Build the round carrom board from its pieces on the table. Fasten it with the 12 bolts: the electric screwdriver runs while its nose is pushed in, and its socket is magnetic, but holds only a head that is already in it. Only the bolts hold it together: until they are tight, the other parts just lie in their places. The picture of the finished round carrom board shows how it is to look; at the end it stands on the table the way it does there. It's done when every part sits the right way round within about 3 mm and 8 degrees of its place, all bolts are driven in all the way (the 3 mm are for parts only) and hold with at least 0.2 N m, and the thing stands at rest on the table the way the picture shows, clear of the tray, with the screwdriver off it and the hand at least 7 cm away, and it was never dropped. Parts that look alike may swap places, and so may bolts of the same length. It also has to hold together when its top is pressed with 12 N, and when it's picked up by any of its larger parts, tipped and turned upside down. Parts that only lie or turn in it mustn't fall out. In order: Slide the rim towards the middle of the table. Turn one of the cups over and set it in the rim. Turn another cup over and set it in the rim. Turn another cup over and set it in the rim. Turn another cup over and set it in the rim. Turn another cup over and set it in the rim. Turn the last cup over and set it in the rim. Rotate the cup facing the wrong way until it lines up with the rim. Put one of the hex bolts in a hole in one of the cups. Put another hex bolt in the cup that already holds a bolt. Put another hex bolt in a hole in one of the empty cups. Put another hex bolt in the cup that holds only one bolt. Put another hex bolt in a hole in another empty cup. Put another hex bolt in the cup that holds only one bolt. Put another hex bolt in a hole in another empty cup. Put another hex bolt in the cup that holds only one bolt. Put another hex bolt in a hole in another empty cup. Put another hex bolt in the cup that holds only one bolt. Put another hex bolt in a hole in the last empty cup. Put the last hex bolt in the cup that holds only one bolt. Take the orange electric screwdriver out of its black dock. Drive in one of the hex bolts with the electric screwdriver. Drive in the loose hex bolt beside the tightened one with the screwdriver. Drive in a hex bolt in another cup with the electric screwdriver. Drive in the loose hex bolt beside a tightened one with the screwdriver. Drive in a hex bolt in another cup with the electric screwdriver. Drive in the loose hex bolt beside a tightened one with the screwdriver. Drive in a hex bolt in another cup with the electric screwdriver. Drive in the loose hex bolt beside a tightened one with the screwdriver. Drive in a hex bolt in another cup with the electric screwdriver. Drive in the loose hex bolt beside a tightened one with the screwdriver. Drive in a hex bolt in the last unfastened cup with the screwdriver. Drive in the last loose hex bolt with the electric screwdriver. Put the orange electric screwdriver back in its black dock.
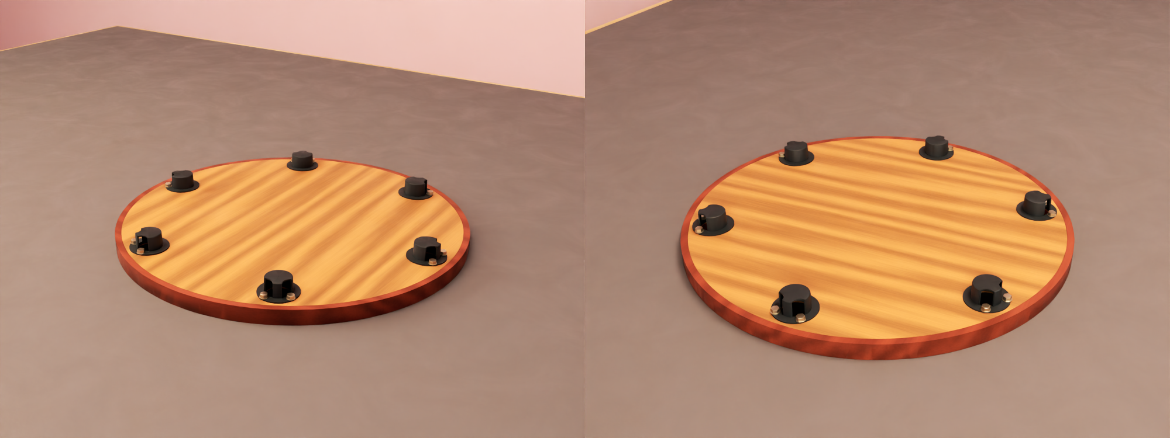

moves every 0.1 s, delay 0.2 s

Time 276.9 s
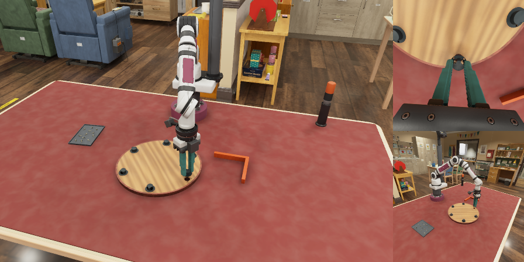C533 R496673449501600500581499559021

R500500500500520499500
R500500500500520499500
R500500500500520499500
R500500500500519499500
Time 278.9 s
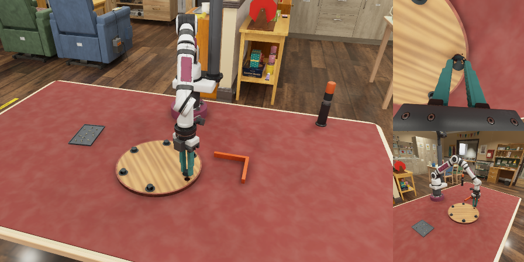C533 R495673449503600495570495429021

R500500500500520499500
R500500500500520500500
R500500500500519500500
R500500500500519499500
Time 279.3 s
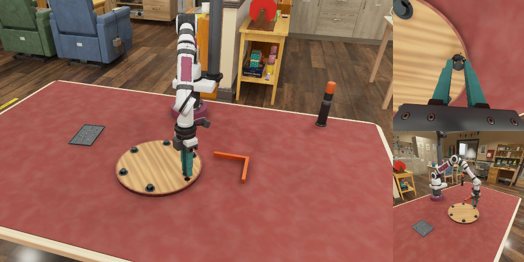C533 R495673449503600494547494412021

R500500500500519499500
R500500500500520499500
R500500500500520500500
R499500500500519500500
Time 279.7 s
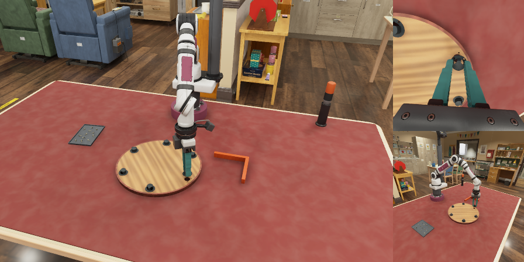C533 R494673449502600494521493402021

R499500500499519499500
R500500500499519499500
R501500500500520499500
R500500500500520499500
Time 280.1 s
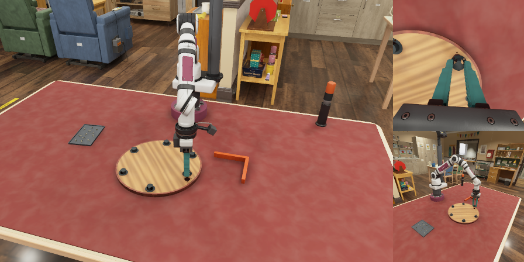C533 R494674449501600493492493401021

R500500500500519499500
R500500500500519500500
R500500500500519500500
R500500500500518499500
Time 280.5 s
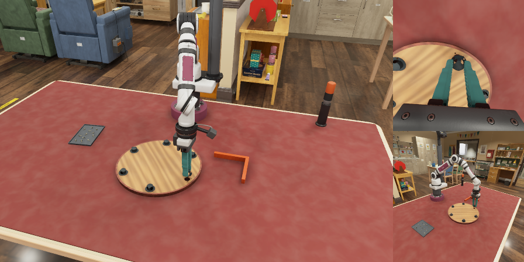C533 R494674449500600493465493407021

R500500500500516499500
R500504499500512500500
R500508499500507500500
R500510500500503500500
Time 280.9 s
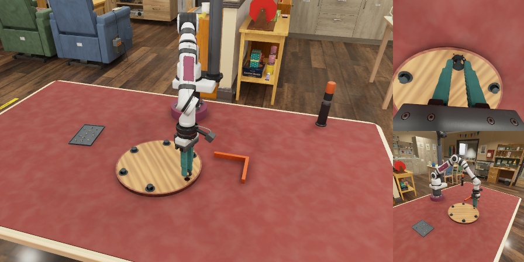C533 R494674449499600493443493418021

R500509500
R500506500
R500503500
hold
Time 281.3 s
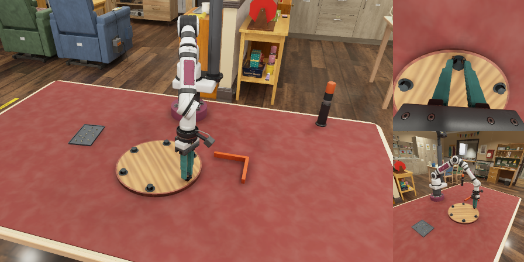C533 R494678449498600493439493421021

hold
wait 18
R500502500499500500500
R500503500
R501503500
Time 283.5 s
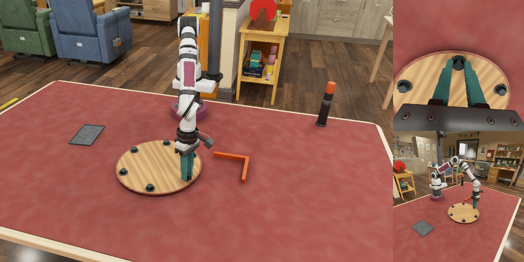C533 R494678449498600493439493421021

R501502501
R500501501
R500501502
R500501502501500500500
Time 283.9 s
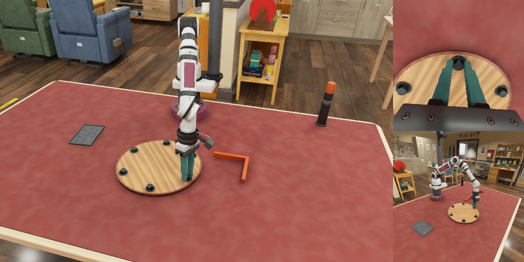C533 R494679449498600492439493421021

R500502502502500500500
R500502501503500500500
R500502501504500500500
R500502500505500500500
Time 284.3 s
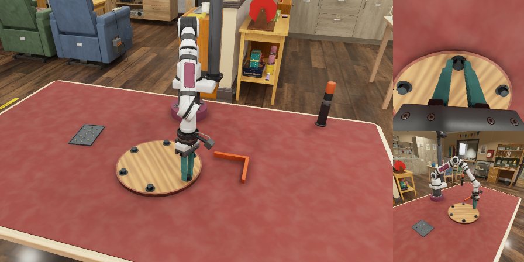C533 R494679450498600493439493421021

hold
hold
R500501500500501500500
hold
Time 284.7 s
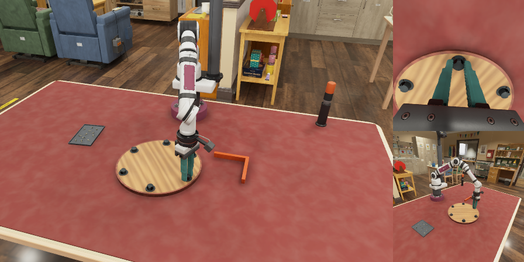C533 R494679450499600499439498421021

R500501500500500500500
hold
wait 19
R500501500500500500514
R500501500500500500512
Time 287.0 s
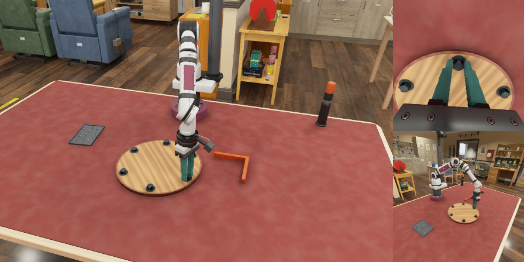C533 R494679450499600499439498421021

hold
hold
hold
hold
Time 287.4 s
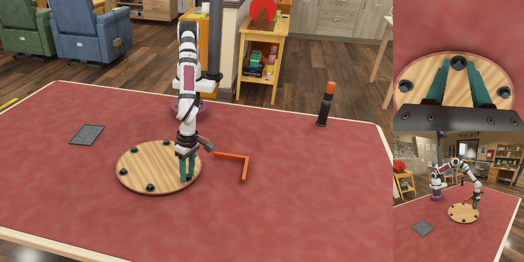C533 R494680450499600499439498421033

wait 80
R500498500
R499494500
R496486502499500499500
R492479505498501498494
R481478510495503496500
R469481515493504494494
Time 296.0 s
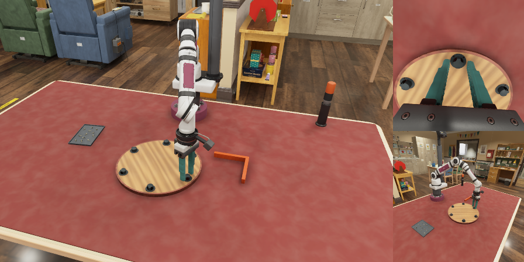C533 R493676451500600498439498421033

R461488519491504493494
R457495522490505492500
R454497524489505491494
R452497524489506491500
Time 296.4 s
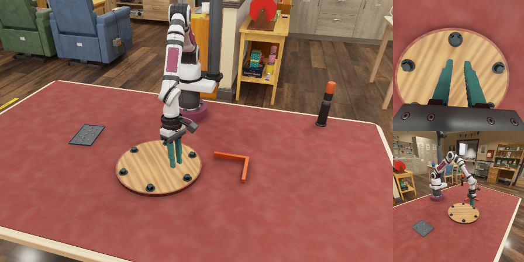C533 R481669457508599486434495425021

R451497524489506491497
R451498526489505491500
R451499526489505491500
R451500525489505491500
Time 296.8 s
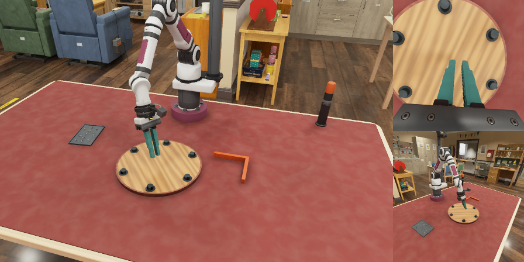C533 R461668468520593468427492432012

R451501523489505491500
R451501522489506491500
R451501523489506491500
R451501524489505491500
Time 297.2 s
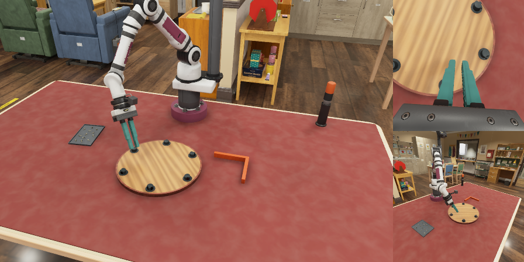C533 R442668478529583452422491439012

R452500524489505491500
R452500524489506491500
R452501524488506490500
R451502524488505490500
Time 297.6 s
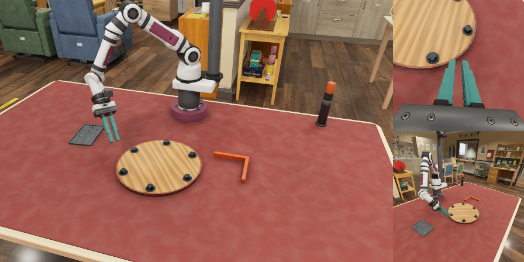C533 R424668487534571438417492445012

R452502525489505491500
R453504525489506491500
R455511523489506491500
R459519520490505492500
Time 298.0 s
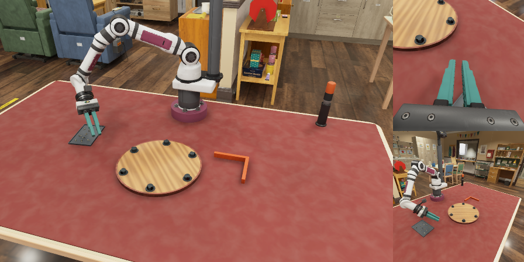C533 R402668499537552424411496454012

R471522515493504495500
R483521509496503497500
R492517504
R497512501
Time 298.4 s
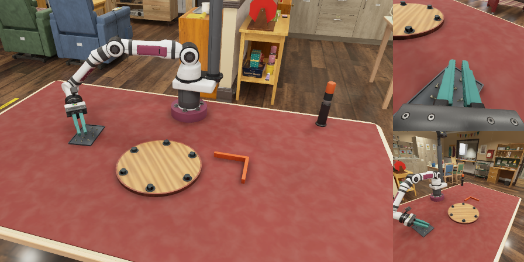C533 R388675507537539416409499459012

R499507500500501500500
hold
hold
hold
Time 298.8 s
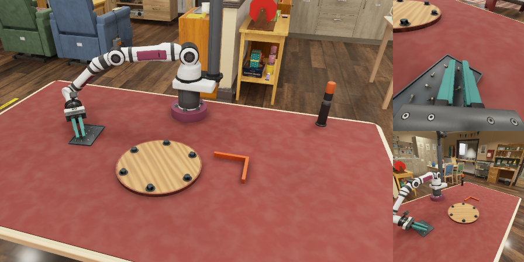C533 R387679508537537415408499460012

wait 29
R500501500
R499503500
R499504500
R500504500
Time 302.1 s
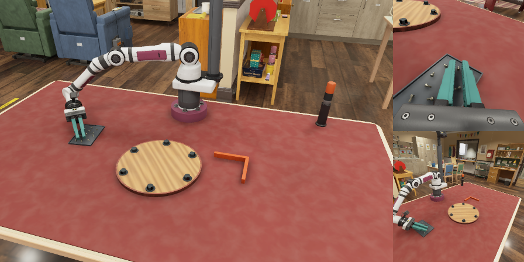C533 R387679508537537415408500460012

R500504500
R500503499
R500502499
R500501500
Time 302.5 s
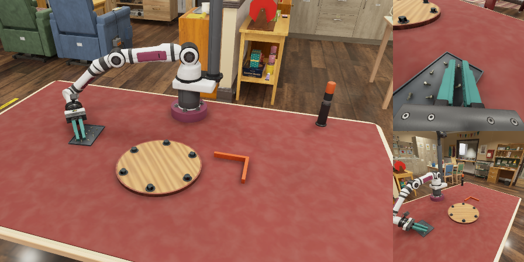C533 R387681508537537415408500460012

hold
R500500500500500500488
hold
hold
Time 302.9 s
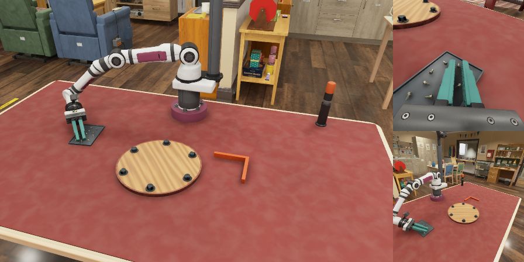C533 R387681508537537415408500460008

hold
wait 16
R500498500
R501494500
R503485497502501500500
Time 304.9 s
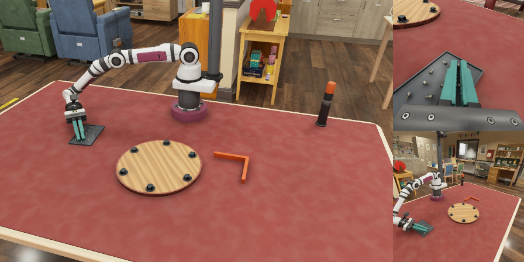C533 R387681508537537415408500460006

R506475494504502500500
R511471488509503500500
R517473483513505499500
R522482478516507499500
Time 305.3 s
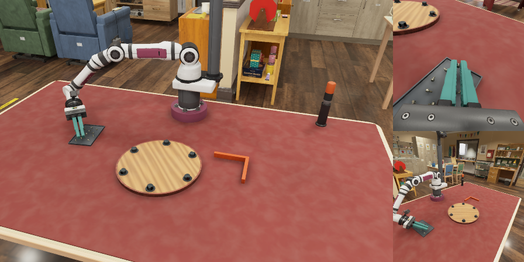C533 R388674506534541415407501463006

R524490476517507499500
R525496475517507499500
R525498476518508499500
R525499476518508500500
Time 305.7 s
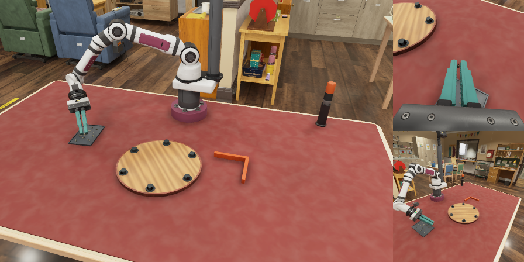C533 R395668498527556422404508473006

R525499476518508500500
R524500475518508499500
R524500475518508499500
R524499476517508500500
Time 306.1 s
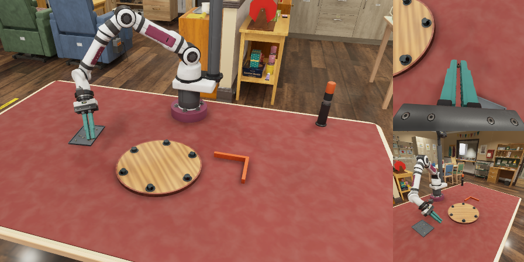C533 R406667488519575436402514487006

R524498476517509500500
R523499476517509499500
R523500476518509499500
R523501475518509499500
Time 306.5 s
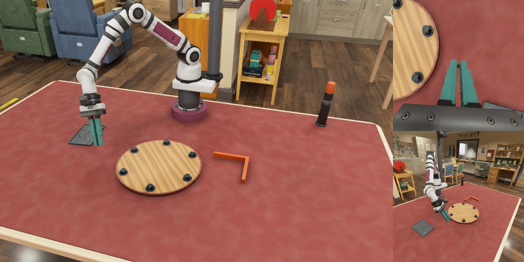C533 R416667476513590458401516505006

R524501474517509500500
R524501474516508500500
R524502475517509500500
R523504476517509500500
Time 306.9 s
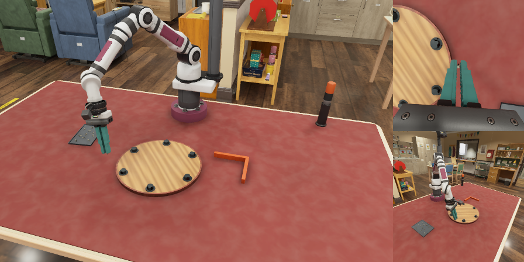C533 R426667466510598481403514520006

R521506477516508500500
R517513482512507499500
R512520487509505499500
R507521493505502500500
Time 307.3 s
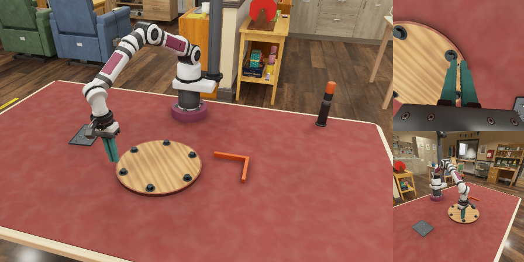C533 R435669456510599504406508534006

R503516497
R500509499
hold
hold
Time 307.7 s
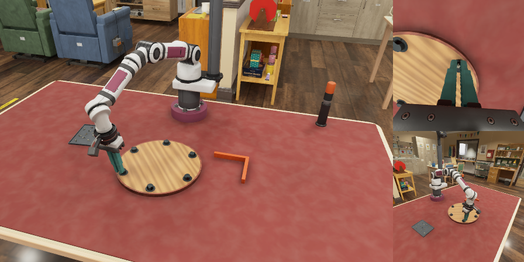C533 R438676454510599510408505538006

R500500500500501500500
hold
hold
hold
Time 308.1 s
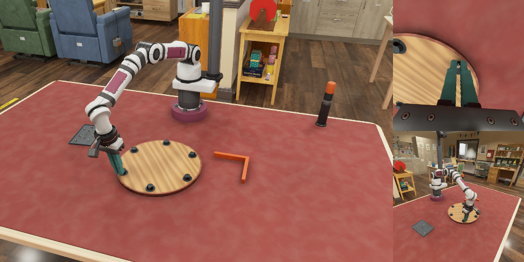C533 R437676453510599510408506538006

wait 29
R500501500
R500503500
R500504500
R500503500
R500502500
R500502500
